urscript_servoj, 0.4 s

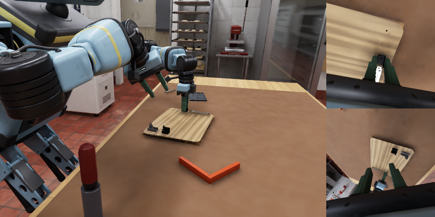R joints 118 37 -76 122 75 -72 159, 487 -37 211, 35 45 -82, -87 -17 -47, 40. L joints 105 51 -81 97 79 -87 -145, 534 297 38, 1 0 -100, 18 98 1, 17. Torso joints 355. Base. Camera 664 -768 426, -20 92 -35, 98 22 2
servoj([2.0560, 0.6438, -1.3319, 2.1228, 1.3138, -1.2521, 2.7834]) # right
rq_move(163) # right
servoj([1.8265, 0.8966, -1.4203, 1.6943, 1.3843, -1.5199, -2.5266]) # left
rq_move(215) # left
set_torso([0.355])
set_base([0.000, 0.000, 0.0000])

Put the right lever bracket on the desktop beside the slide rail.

servoj([1.8125, 0.9019, -1.4147, 1.6883, 1.3913, -1.4998, -2.5305]) # left
rq_move(222) # left
